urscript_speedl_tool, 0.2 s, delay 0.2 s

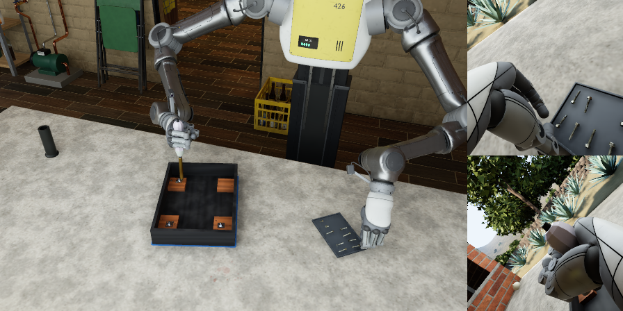R -98 654 984, 91 -2 -42, -42 -4 -91, 0, tips 23 65 114, 22 44 69, 6 43 69, -11 40 64. L 359 836 738, -5 100 1, 21 0 98, 1, tips 18 -38 122, 19 -64 124, 7 -47 80, -11 -43 71. Base. Camera 863, 0 59 81, 100 0 0

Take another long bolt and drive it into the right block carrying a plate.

speedl(in_tool([-0.002, 0.000, 0.000, 0.00, 0.00, 0.00]), a=5) # right
rq_move(255) # right
set_thumb([0.000, 0.000, 0.000]) # right
set_index([0.000, 0.000, 0.000]) # right
set_middle([0.000, 0.000, 0.000]) # right
set_ring([0.000, 0.000, 0.000]) # right
speedl(in_tool([0.021, 0.004, 0.042, 0.00, 0.00, 0.00]), a=5) # left
rq_move(252) # left
set_thumb([0.000, 0.000, 0.000]) # left
set_index([0.000, 0.000, 0.000]) # left
set_middle([0.000, 0.000, 0.000]) # left
set_ring([0.000, 0.000, 0.000]) # left
set_base([0.000, 0.000, 0.00])
